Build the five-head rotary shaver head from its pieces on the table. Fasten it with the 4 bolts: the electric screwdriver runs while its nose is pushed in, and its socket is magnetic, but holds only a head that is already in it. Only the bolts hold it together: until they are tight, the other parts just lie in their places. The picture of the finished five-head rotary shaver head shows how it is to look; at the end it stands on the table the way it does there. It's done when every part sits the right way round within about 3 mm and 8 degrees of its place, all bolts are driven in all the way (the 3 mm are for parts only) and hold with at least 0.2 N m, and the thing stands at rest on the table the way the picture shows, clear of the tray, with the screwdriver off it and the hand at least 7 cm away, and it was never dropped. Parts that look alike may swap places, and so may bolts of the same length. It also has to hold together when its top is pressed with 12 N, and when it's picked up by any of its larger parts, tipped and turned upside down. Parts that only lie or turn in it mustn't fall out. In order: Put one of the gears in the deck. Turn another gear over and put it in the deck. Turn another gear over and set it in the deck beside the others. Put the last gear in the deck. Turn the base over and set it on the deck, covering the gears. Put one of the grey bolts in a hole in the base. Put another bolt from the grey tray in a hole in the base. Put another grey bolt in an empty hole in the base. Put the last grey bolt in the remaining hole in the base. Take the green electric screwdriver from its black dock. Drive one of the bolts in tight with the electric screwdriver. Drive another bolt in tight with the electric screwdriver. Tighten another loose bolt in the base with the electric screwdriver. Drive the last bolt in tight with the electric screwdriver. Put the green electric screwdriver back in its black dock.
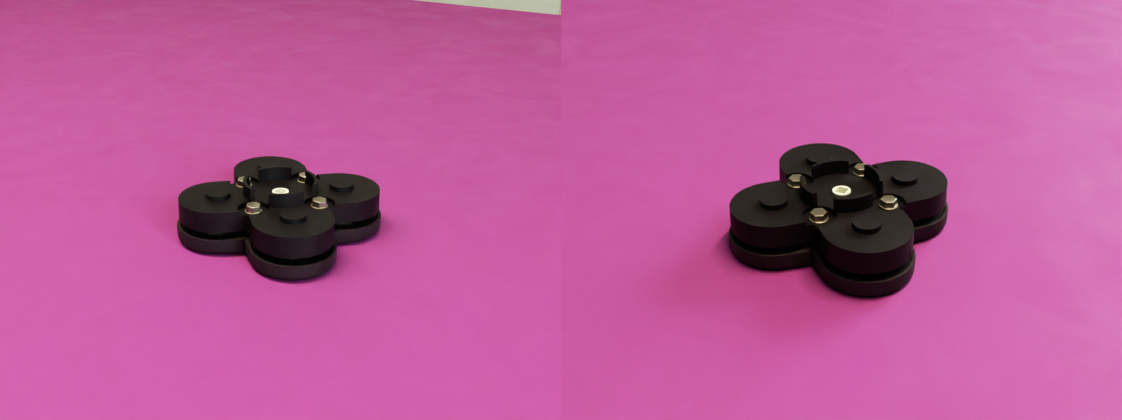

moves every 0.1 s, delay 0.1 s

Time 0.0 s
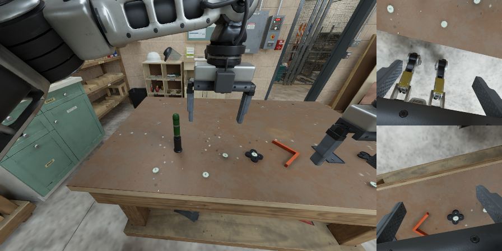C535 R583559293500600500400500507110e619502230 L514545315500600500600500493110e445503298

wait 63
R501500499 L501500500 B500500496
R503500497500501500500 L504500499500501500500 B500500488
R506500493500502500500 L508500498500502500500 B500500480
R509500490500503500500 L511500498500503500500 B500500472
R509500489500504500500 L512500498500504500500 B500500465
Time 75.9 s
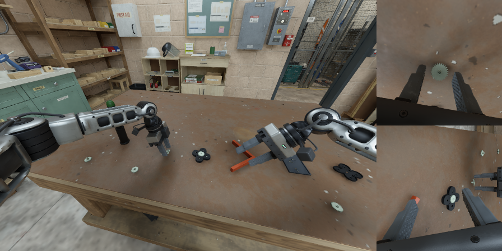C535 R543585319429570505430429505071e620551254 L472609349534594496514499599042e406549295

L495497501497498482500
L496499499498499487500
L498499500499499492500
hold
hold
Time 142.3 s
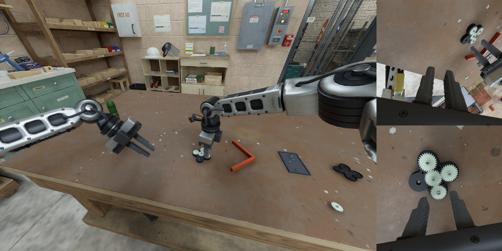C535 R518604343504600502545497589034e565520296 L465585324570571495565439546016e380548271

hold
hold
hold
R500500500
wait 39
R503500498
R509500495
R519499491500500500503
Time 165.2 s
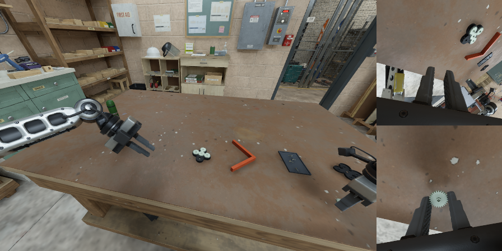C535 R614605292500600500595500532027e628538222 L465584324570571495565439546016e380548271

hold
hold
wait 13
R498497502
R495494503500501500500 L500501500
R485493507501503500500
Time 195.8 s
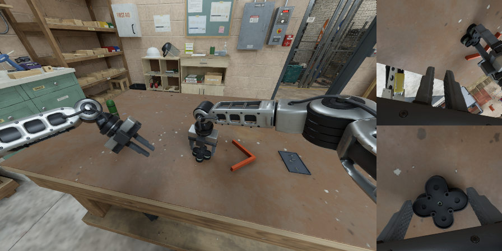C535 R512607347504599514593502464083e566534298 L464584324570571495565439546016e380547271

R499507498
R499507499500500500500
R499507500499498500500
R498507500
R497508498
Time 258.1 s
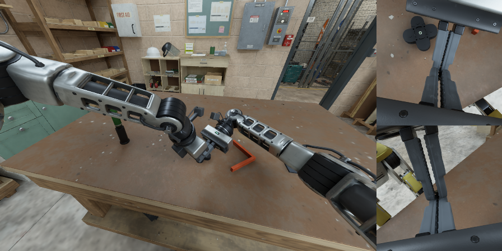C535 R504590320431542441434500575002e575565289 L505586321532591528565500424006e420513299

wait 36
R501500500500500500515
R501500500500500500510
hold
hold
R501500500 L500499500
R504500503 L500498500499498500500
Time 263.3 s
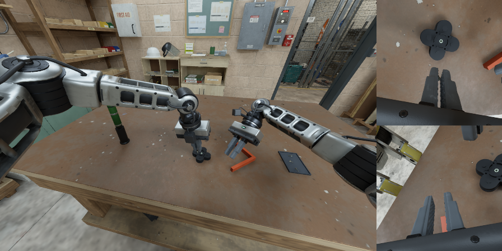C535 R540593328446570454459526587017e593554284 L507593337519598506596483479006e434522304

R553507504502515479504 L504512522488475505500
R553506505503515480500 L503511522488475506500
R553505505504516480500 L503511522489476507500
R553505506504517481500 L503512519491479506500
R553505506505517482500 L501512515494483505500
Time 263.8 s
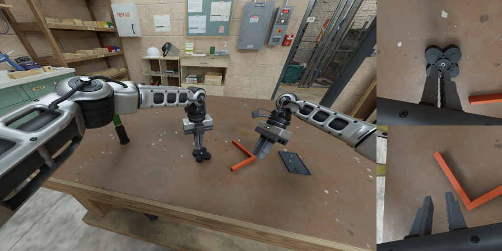C535 R569597331466589471497530595021e605547276 L509599348509599489596494527006e454532305

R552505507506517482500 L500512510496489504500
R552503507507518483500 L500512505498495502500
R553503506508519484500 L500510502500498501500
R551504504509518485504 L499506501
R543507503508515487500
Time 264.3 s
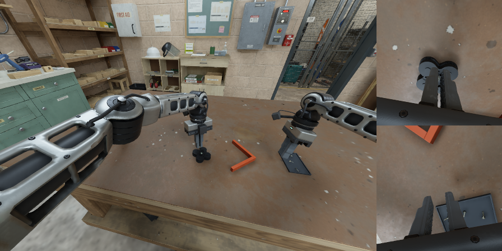C535 R597599335488599490536513592021e614543267 L509605351506599485591500541006e461538304

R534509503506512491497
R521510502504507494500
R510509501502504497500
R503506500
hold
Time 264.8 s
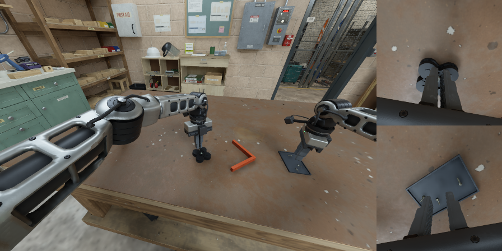C535 R610603336500600500551500586022e616544264 L509605351506599486591500540006e461538304

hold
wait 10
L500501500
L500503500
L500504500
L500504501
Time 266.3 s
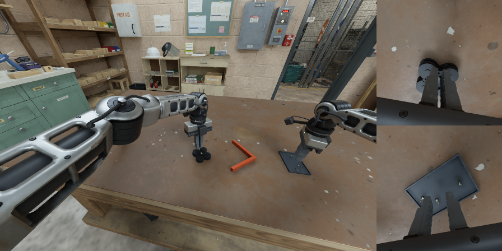C535 R610604336500600500551500586022e616544264 L509606351506599485591500540006e461538304

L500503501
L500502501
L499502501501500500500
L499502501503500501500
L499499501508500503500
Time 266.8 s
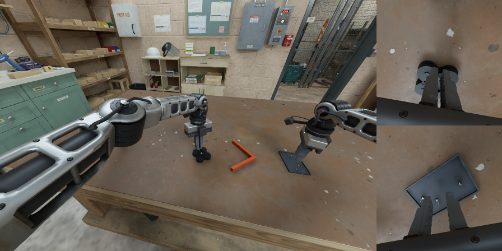C535 R610604336500600500551500586022e616544264 L509607352506599486592500540006e461538304

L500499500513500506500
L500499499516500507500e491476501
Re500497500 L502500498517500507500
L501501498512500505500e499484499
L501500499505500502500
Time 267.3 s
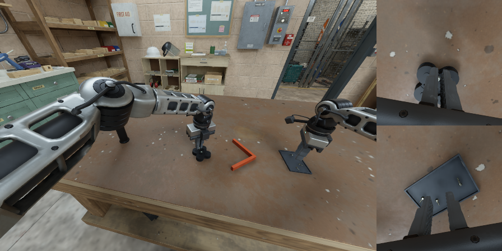C535 R610603336500600500551500586022e616544264 L509607351495599512592500540006e457528304

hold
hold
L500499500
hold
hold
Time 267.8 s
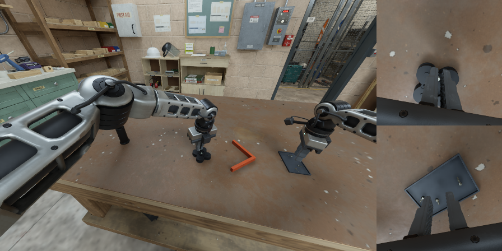C535 R610604336500600500551500586022e616544264 L509607351494599514592500540006e457528304

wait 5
R500498500500499500519
R498494502
R496488504500498500540
R493481505500496500540
R492477505500495500529
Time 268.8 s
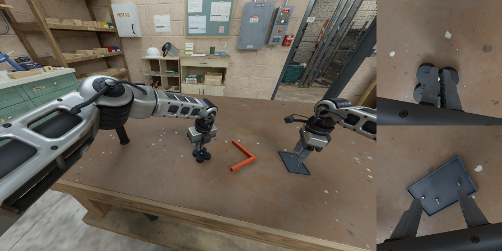C535 R609600337500600500549500587082e615543265 L509607351494599514592500540006e457528304

R493480505500496500500
R496487504500497500500
hold
R500499501
hold
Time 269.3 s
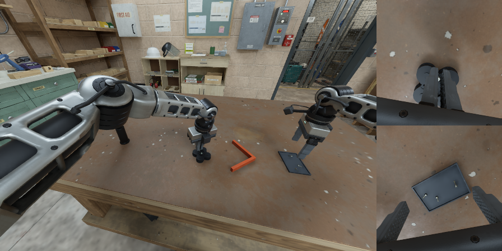C535 R606593339500600500544500590100e614541267 L509607351494599514592500540006e457528304

hold
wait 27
R501502501500499500477
R506507505500496500500
R511513509500492500460
R515520512500489500460
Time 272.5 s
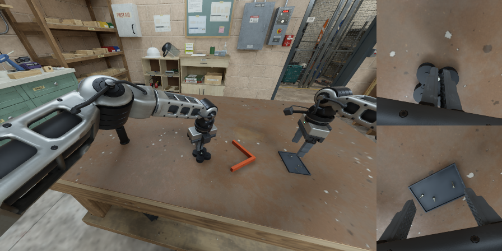C535 R608596341500600500538500592051e613541269 L509607351494599514592500540006e457528304

R516523511500488500471
R512519509500491500500
R507511506500495499500
R503504503
R501501501
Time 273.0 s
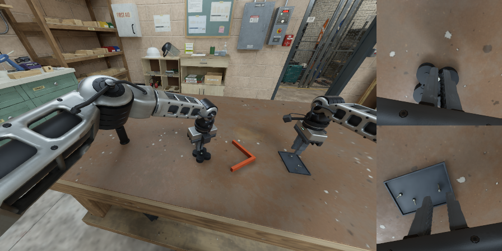C535 R614604345500600499526501597022e609544273 L509607351494599514592500540006e457528304

hold
hold
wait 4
R500500500500500500495
R498503501
R495507502500500501493
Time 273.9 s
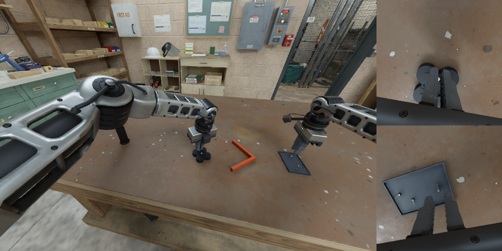C535 R614604345500600500526500597017e609544273 L509607351494599514592500540006e457528304

R492513503500501501500 L501501500
R491516503
R493515502500501500500
R497512501 L500500500
R499509500
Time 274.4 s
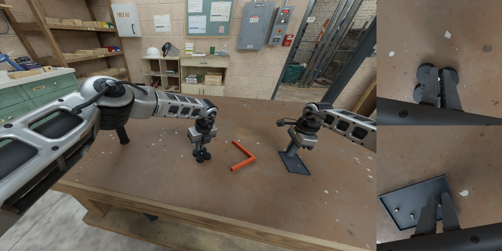C535 R610611346500600500527500596010e607547275 L509607351494599514592500540006e457528304

R500506500
hold
R501502500
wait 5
R501502500500500499490 L500500500500500500514
L500500500500500500506
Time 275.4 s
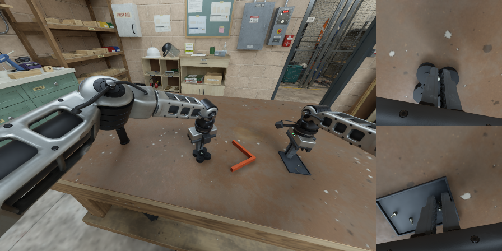C535 R610612346500600500527500596008e607548275 L509607351494599514592500540006e457528304

R500502499500500500500
hold
R500501499 L500499501
R501498499 L500496500
R501493499 L500492500
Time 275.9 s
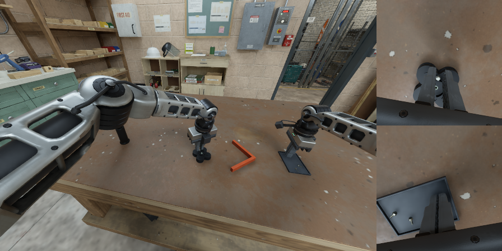C535 R610612346500600500527500596002e607548274 L509607351494599514592500540012e457528304

R501486500 L500487499
R500483500 L499484499
R499486500 L499487500
R499490500 L500492501
hold
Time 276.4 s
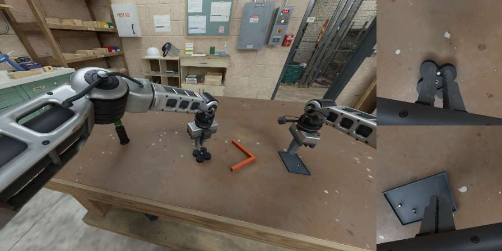C535 R610606346500600500527500596002e608545274 L509601351494599514592500540012e456524304

R501499500
hold
L500500500
hold
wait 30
R497499499499502501500 L500499498501501500500
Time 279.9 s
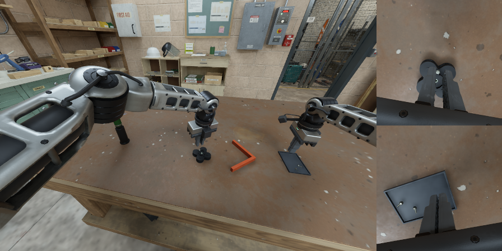C535 R610605346500600500527500596002e608545274 L509600351494599514592500540012e456524304

R490499498498505503500 L500498495502505501500
R479498496497510505500 L499495491504511502500
R465497493494516509500 L498491485506518502500
R454495491491521511500 L497487480507523504500
R448494490489524512500 L497486477508525505500
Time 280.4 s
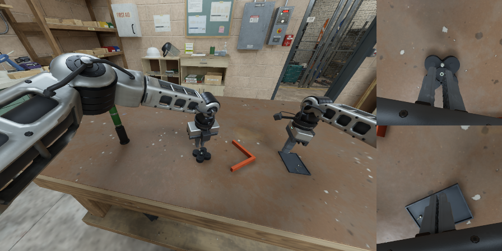C535 R597604343487599493548513587002e607546275 L509596345495597523599501517012e451517303

R447494488487525513500 L498486476509526506500
R447493488486525513500 L497486475510527507500
R446492488484524511500 L497485475510526508504
R445492488483523510500 L497485475509526509500e498474489
R445492487482523510500 L497486475509525511500
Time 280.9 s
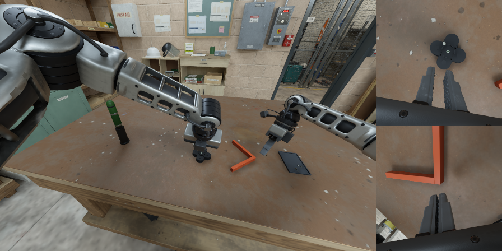C535 R568600337461590478574544551002e603549278 L507589332498591542594516470016e446503298

R447492487480522509500 L497486474510525512497
R447492487479521508500 L497486475510524512500
R447492486478521508500e493507505 L496486476510523513500
R447492487477520507500 L497489480509521512500
R448493488476518507500 L498495487507516510500
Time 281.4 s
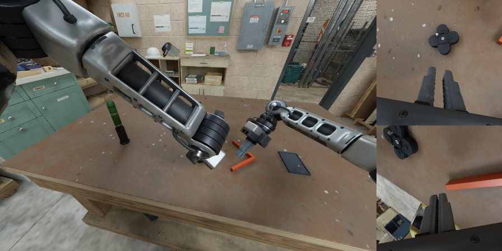C535 R540595329438571466576565499002e599554280 L506581319501581558567543439013e448492292

R448495490475517506500 L499501494505511507500
R448495490474516506500 L500505500503506504500
R449493490474515505500 L500505504
R452491491474513504500 L500504503
R459491492477510504500
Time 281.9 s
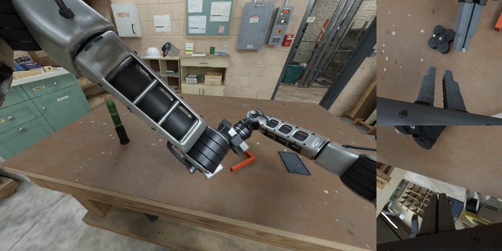C535 R512592324422546458563559449002e590561284 L505583319502578562557550435013e451492291

R470494494483507503500
R481497496490504502500
R491499498495502501500
hold
hold
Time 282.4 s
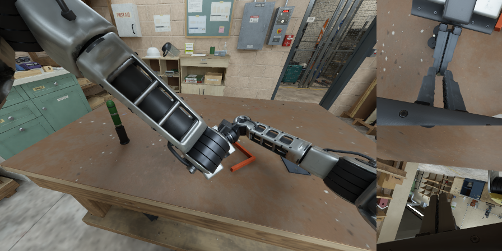C535 R503590322418536456557550435002e586564285 L506583319502578562557550435013e451492291

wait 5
L500501501
L499502502
L499505503
L499508505
L499509505
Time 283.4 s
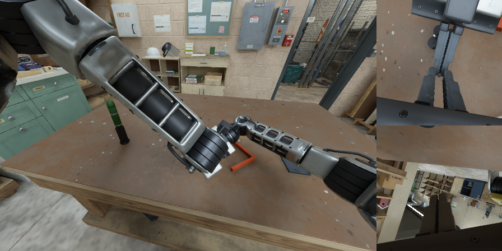C535 R503590322418536456557550435002e586564285 L505585320502578562557550435013e451493292

L499507505
L500505504
L500504503
L500503502
hold
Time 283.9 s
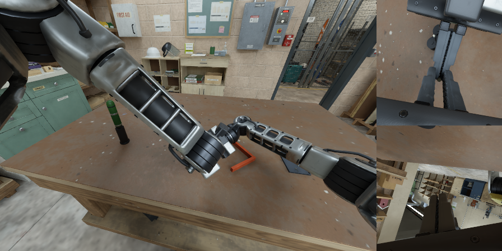C535 R503590322418536456557550435002e586564285 L505587322502578562557550435013e451495293

L499502501
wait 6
L499500501
L499498499
L499497497
hold
L500499499
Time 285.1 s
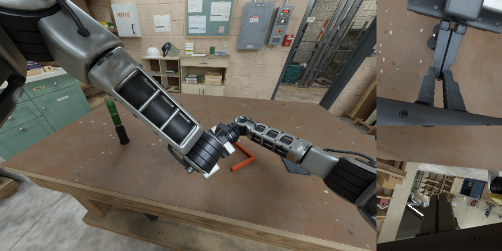C535 R503590322418536456557550435002e586564285 L505587321502578562557550435013e451495293

hold
L500500499500500500487
hold
hold
hold
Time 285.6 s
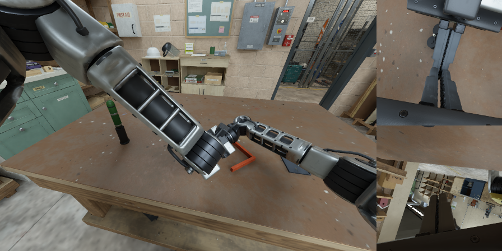C535 R503590322418536456557550435002e586564285 L505587321502578562557550435006e451495293

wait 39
R501500500501500499515
R501500500501500499510
R500499500500500500500
R502500503 L500498499500499499500
R507500506 L500497498499498498500
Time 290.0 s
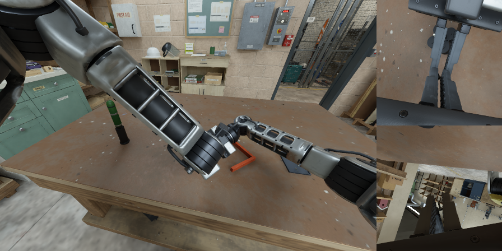C535 R503590322418536456557550435012e587563285 L505587321502578562557550435006e451494293

R515499509502499499500 L501497499498493494500
R525500511504499498500 L501498500496487490500
R535502510507498495505 L501501503494482486500e491505504
R542505506511497492503 L501504506494479484500
R547505502515495490500 L500506508493477483500
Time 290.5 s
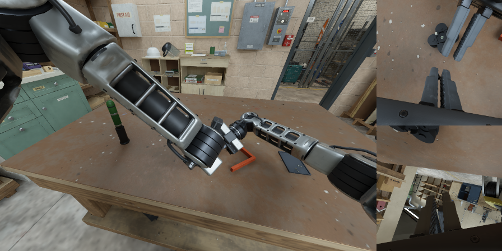C535 R516591326421544458561552440016e591559284 L505586321503582557577535447006e447496294

R550505499517494489500 L500506508493476483500
R551505499517493488500 L500506508493476483500
R552506499516492487500 L501505508493476484500
R552506499515492487500 L501505509493475485500
R552506498515492487503 L501505509492475485500
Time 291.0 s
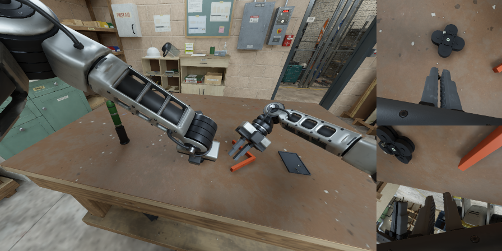C535 R543594327438571467578552465015e604551277 L505589326505587548599503485006e441504299

R552506498515491487500 L501506508492475486500
R552506499514490487500 L501506508492474487500
R554506500513490486500 L501506508493474487500e496509504
R555506499513490486500 L500506508493474487500
R554505498512489486500 L500506508492474488500
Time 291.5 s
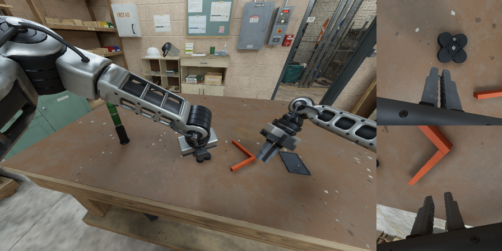C535 R571597326462590480592537491018e613546267 L506592330507592539592479533006e437510301

R553504498511489485504 L500505508491473489500
R553504498511489485500 L500505508491473490500
R552504498511489485500 L500505508492473490500
R545506499509490486500 L500506508492473491500
R536509499506492488500 L500506508491473491500
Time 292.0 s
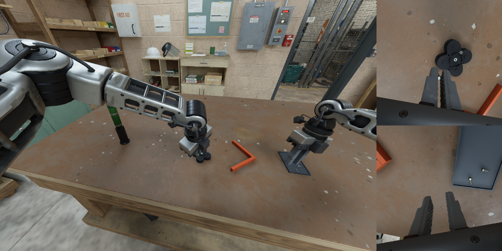C535 R599599325490599495598511516022e620543257 L505595334509596528558472576006e435516303

R523511499504495493500 L501505508491473492500e502507502
R512509500502498496500 L501506507491472493500
R505506500 L501505507492472494500
L500505508491472494500
L501505509491472494500
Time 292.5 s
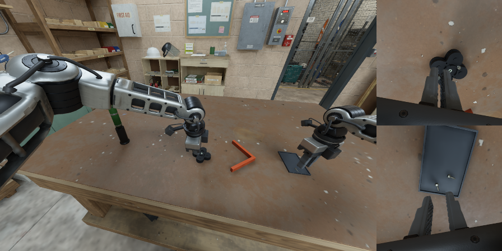C535 R608604325500600499597500523022e621544254 L506598338511598517509482598006e436521304

L501506509491472495500
L501507507492475496500
L500507506493478497500
L500509504495485498500
L500511503497491499500
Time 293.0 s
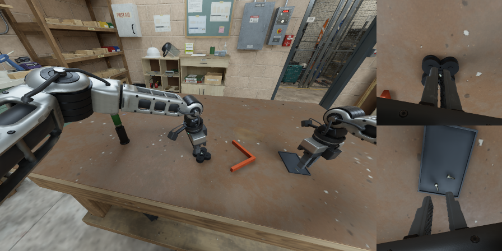C535 R608604325500600499597500523022e621544255 L506602342513599508463498593006e438526305

L500510501
L500508500
hold
L500501500500500500500
L500500500
